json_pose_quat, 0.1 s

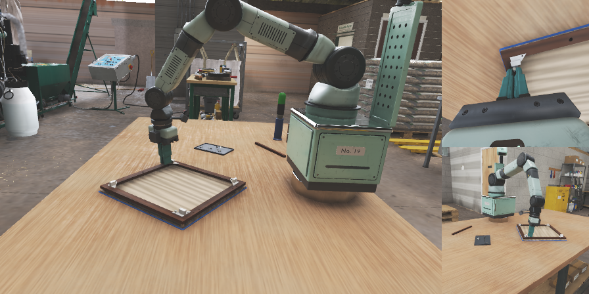R 515 -120 37, -8 -9 -99, -77 64 0, 6. Camera 373 879 396, -4 -96 -29, -100 3 5
{"arm": {"position": [0.515, -0.120, 0.037], "rotation": [0.054, 0.425, -0.903, 0.025], "gripper": 0.006}}

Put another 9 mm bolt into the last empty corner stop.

{"arm": {"position": [0.516, -0.120, 0.037], "rotation": [0.059, 0.425, -0.903, 0.026], "gripper": 0.000}}
